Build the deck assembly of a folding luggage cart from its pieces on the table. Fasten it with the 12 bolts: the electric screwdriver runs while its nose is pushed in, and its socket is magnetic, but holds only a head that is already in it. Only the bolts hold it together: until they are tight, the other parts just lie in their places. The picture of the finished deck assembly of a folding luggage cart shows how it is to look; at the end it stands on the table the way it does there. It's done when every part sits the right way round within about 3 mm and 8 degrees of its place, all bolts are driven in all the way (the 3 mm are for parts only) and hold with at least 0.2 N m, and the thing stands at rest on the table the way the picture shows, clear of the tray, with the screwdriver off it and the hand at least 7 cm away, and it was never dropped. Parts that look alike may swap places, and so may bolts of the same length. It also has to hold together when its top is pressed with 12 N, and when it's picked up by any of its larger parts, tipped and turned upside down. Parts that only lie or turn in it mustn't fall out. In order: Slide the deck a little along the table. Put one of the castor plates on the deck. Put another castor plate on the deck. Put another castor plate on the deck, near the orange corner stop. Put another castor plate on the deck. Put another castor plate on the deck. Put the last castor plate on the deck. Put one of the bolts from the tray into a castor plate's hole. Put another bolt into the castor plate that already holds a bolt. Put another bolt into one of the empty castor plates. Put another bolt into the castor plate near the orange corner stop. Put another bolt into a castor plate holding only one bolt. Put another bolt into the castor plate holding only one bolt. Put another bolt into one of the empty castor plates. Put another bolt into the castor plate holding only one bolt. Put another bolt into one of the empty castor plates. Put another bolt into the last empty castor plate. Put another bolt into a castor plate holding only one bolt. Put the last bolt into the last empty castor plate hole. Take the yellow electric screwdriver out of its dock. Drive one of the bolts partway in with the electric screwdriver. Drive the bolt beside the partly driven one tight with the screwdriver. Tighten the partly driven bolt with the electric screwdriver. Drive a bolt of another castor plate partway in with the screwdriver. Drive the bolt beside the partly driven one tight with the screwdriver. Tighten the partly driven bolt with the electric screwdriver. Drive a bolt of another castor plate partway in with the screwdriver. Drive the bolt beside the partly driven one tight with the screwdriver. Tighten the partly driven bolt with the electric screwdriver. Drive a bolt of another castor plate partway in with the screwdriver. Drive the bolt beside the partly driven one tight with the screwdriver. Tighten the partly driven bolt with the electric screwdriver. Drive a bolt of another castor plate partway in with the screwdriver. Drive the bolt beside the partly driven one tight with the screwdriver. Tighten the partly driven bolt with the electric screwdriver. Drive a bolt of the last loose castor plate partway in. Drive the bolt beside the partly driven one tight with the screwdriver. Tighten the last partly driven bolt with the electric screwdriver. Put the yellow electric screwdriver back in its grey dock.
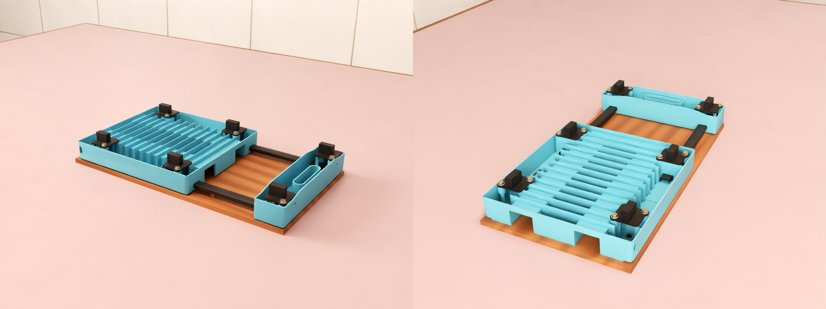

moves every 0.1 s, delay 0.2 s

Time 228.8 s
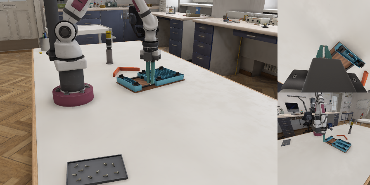C521 R512587509502600501407501536006

R458501539501474502500
R454501534501473502500
R451501530501472502500
R448500526501471502500
R446501521501471502500
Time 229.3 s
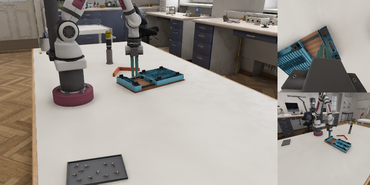C521 R492587531501600500400501490006

R453502514501474503500
R464503508500480503500
R478503504500488502500
R490502501
hold
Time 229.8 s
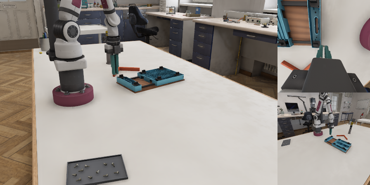C521 R469588541500600500415501447006

hold
hold
R499500499500500501500
hold
hold
